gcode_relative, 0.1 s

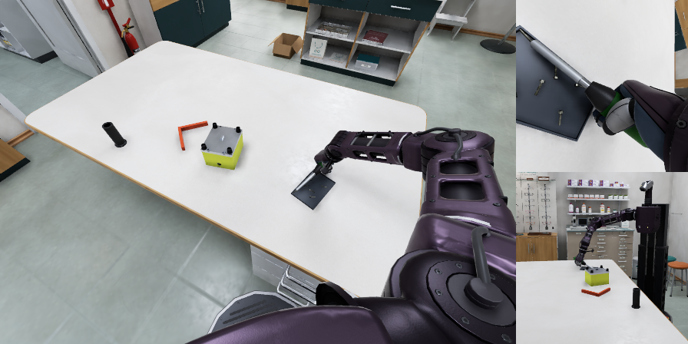R 483 -411 785, -24 -35 -91, 91 23 -33, 0, tips 13 36 100, 18 39 104, 5 29 100, -10 38 102, -24 40 91. Base. Head -18 54. Camera 121 -27 1419, 56 -18 -81, -31 -95 0

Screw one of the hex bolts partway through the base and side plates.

G4 P0
